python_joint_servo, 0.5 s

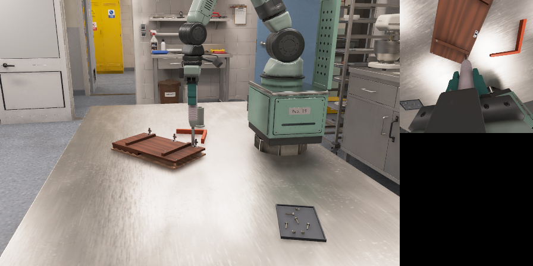R joints 6 24 16 133 -16 25 37, 341 15 197, 0 0 -100, -24 -97 0, 32. Camera 513 1210 443, -16 -94 -29, -99 16 0
arm.servo_j([0.113, 0.421, 0.283, 2.320, -0.281, 0.432, 0.645])
arm.gripper.move(0.032)

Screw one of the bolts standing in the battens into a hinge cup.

arm.servo_j([0.107, 0.423, 0.277, 2.326, -0.286, 0.420, 0.651])
arm.gripper.move(0.000)
